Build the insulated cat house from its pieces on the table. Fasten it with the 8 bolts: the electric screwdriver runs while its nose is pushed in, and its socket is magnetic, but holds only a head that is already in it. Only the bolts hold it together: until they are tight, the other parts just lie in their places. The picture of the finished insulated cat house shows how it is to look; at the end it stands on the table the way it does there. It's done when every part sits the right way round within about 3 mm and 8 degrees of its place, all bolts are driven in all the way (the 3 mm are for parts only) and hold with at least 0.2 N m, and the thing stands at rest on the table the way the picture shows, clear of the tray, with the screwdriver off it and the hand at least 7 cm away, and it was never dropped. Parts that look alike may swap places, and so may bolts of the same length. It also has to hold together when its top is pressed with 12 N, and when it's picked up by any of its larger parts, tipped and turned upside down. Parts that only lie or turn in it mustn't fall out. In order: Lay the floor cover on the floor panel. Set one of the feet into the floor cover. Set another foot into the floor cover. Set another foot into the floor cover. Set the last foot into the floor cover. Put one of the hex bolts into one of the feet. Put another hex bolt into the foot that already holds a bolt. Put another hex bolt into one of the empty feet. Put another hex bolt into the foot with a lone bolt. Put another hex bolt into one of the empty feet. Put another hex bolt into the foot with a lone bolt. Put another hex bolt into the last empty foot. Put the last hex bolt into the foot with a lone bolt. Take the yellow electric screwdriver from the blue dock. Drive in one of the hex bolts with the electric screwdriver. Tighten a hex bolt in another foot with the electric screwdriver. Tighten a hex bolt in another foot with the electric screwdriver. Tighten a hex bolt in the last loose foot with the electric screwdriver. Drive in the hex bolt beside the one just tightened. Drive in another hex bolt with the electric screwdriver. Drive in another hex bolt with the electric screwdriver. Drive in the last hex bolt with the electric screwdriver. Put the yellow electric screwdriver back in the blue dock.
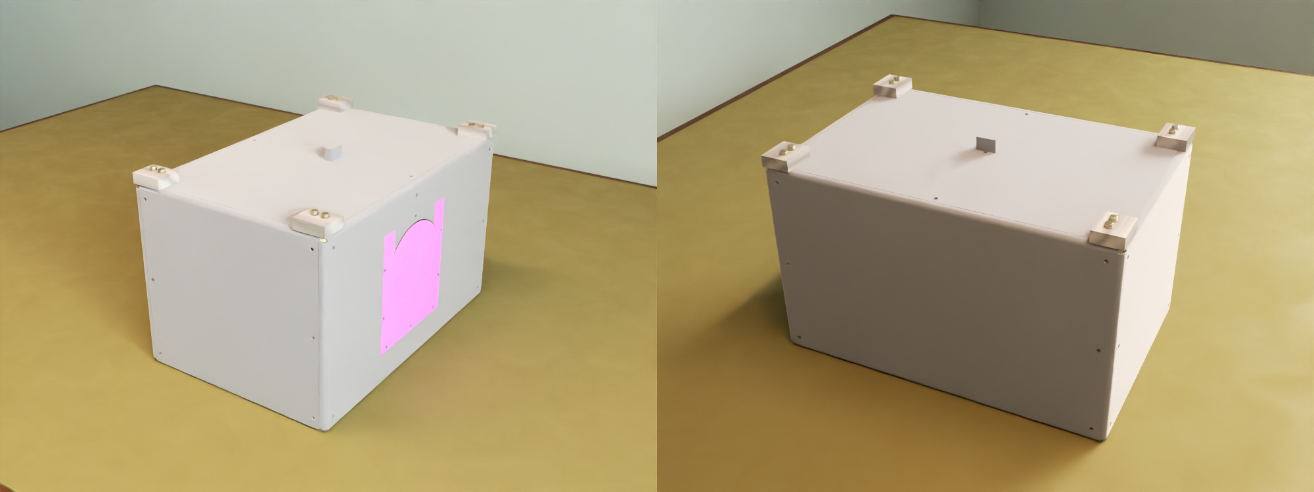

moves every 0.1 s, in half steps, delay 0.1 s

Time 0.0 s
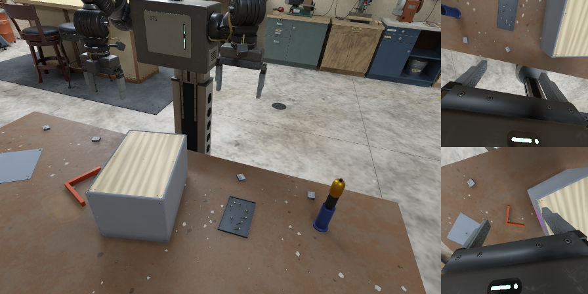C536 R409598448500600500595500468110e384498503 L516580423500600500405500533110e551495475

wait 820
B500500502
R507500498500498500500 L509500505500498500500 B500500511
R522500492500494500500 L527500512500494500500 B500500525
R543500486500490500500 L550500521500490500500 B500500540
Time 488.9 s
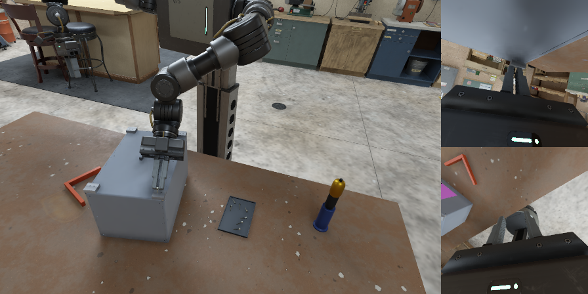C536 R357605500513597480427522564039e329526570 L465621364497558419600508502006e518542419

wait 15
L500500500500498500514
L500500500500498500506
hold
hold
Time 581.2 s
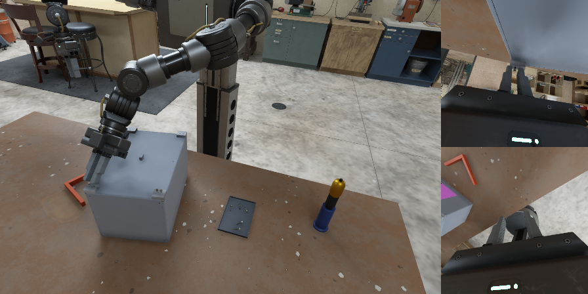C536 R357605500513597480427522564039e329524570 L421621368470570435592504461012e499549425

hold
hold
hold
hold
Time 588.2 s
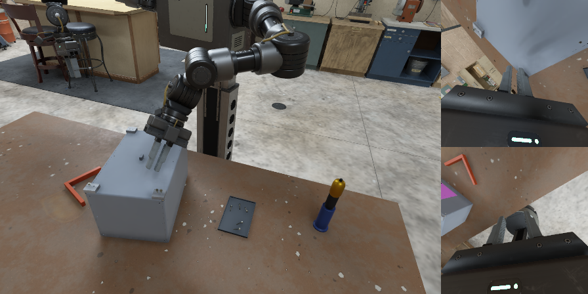C536 R357605500513597480427523564039e329524570 L465616375464578449580554527012e553551420

L591540503537456531500
L584554502535456529500
L580566501535454529500
L576570503535454527500
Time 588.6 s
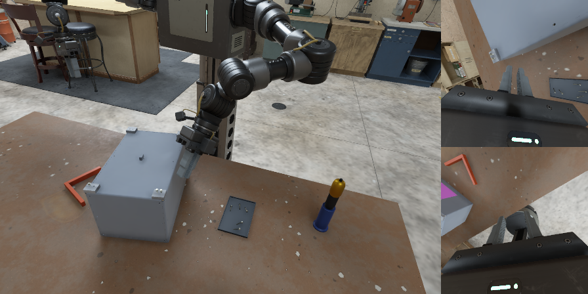C536 R358605500513597480427523564039e329524570 L483625376461582457552558563012e569557426

L574572505535454527500e551524527
L573574506536454525500
L575576507538454524500
L574572505536454522500
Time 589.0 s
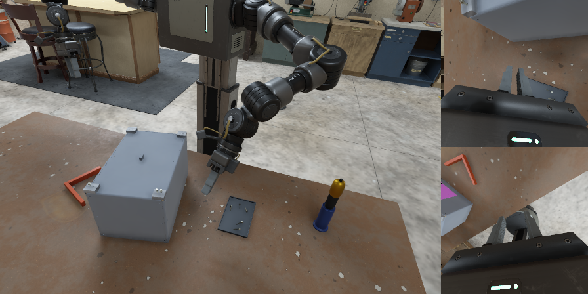C536 R357605500513597480427522564039e329525570 L498640377459584465516544588012e579562431

L574574505536454522500
L574574505537454521500
L570568504536456517500
L561558502531462513500
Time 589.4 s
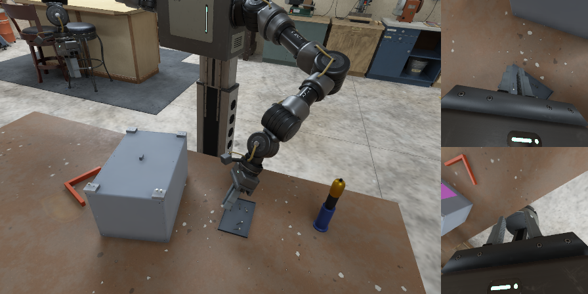C536 R358605500513597480427522564039e329525570 L514655378456586474480519596012e583568436

L548546501525470510500
L534532503516478508500
L520518501509486505500
L510508501504494501500
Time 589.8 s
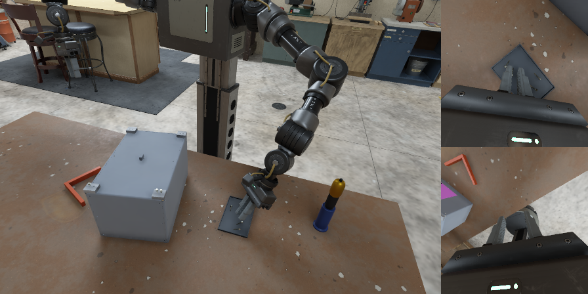C536 R357605500513597480427522564039e329525570 L523664378454586479460501592012e584571438

hold
hold
hold
hold
hold
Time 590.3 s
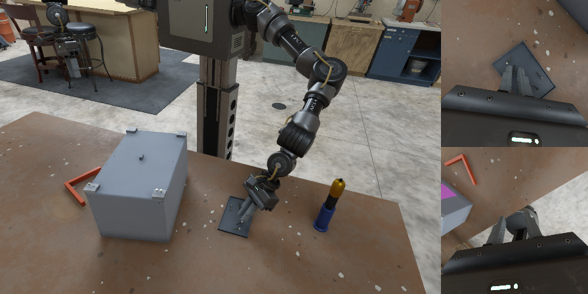C536 R357605500513597480427522564039e329525570 L524665378454587479459500591012e584571438

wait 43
L500502500
L500506500
L499510502
L499512502
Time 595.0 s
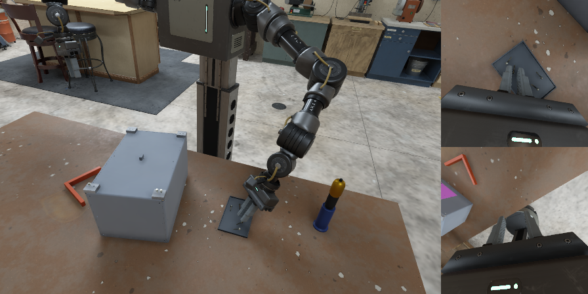C536 R357605500513597480427522564039e329525570 L523666378454587479459500591012e583572438

L502512501
L502512501
L502512501
L500512500
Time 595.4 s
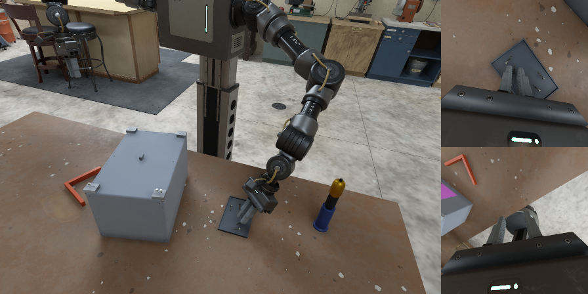C536 R357605500513597480427522564039e329525570 L523668379454587479459500591012e582573438

L500510500
L500508500
L500506500
L500506500
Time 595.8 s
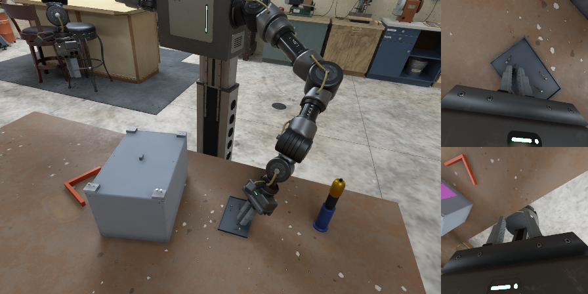C536 R357605500513597480427522564039e329525570 L524670378454587479459500591012e582574438

L500506500
L500506500500498500500
hold
L500500500500500500500
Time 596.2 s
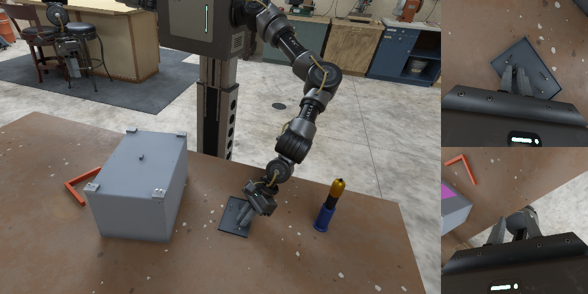C536 R357605500513597480427523564039e329525570 L524671378454586479459500591012e581575438

hold
hold
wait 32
L500500500500500500488
hold
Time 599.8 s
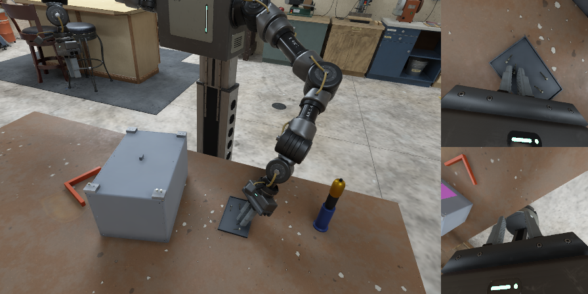C536 R357605500513597480427522564039e329525570 L523671378454586479459500591012e581575438

hold
hold
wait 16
L499494502
L499486502
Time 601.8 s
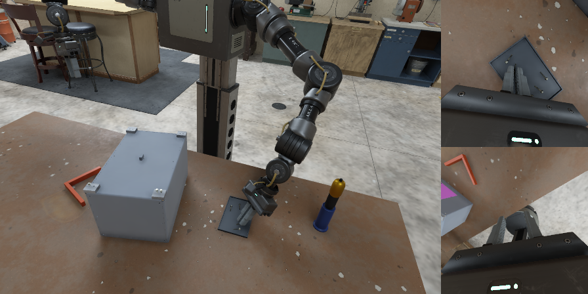C536 R357605500513597480427522564039e329525570 L523671379454586479459500591006e582575438

L493472499496508499500
L481458497490518499500
L466442497481530497500
L453430500475542495500
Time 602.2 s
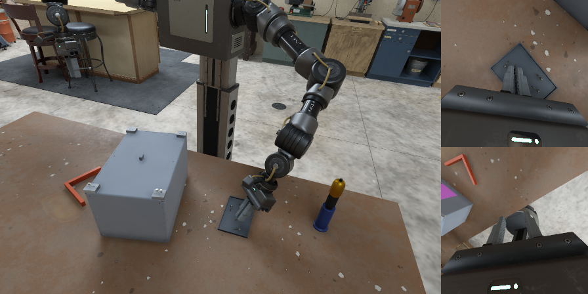C536 R358605500513597480427522564039e329525570 L520663378453585478470507595006e584571437

L439422498468554494500
L429420498461562494500
L424420497457568493500
L423420496454568493500
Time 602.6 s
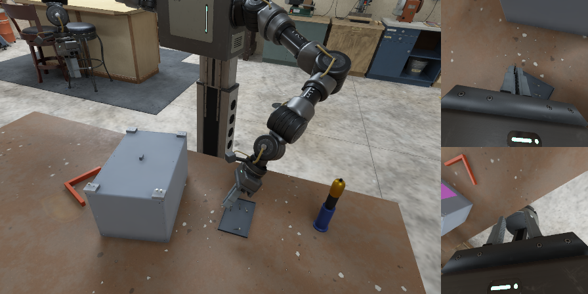C536 R357605500513597480427522564039e329525570 L506646378448582477512534593006e583564434

L423420496454566493500
L423420496452566492500
L423420496452564492500e472466477
L421418494450564492500
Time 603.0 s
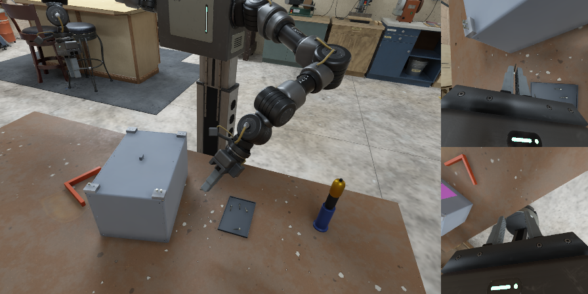C536 R358605500513597480427522564039e329525570 L490630377441578477553559561006e578558430

L423422496450562492500
L420430496447560492500
L417444496445560491500
L410460498445558491500
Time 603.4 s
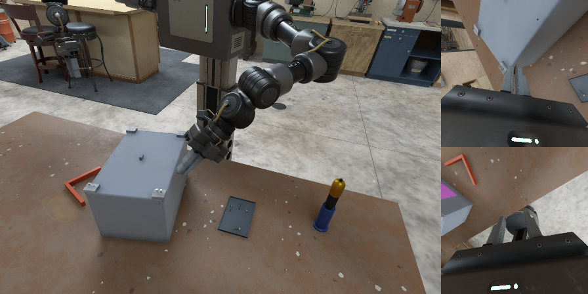C536 R358605500513597480427522564039e329525570 L473615376436572475573568508006e570553425

L402478496445558491500
L397496495442558491500
L392508496441556490500e417502481
L392512496441554490500
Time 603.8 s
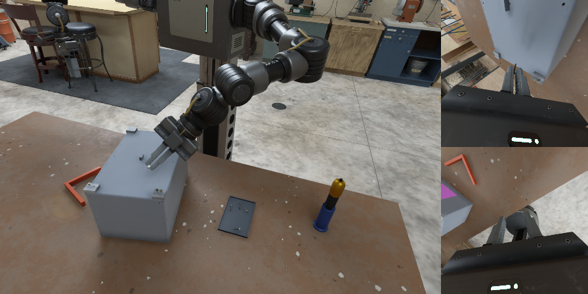C536 R357605500513597480427522564039e329525570 L452613375430567475569554452006e555553421

L390512494438552490500
L393514494438550490500
L404512493445544491500
L419510495454536493500
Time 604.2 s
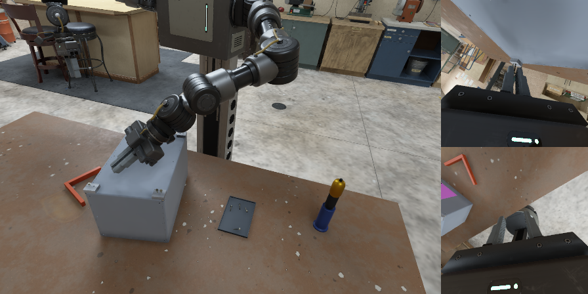C536 R357605500513597480427522564039e329524570 L430616374426562474548520414006e536554419

L442508498465526495500
L464504499477518496500
L483500499487508500500
hold
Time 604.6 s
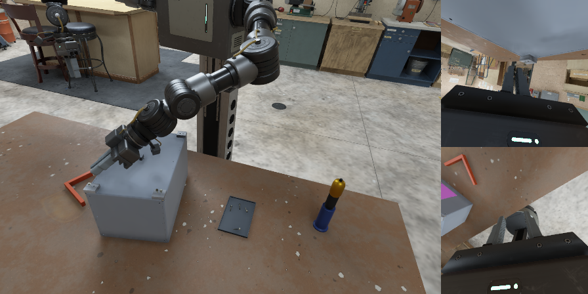C536 R357605500513597480427522564039e329524570 L421616373424559473535502406006e527555419

L500502500500500500500
hold
hold
hold
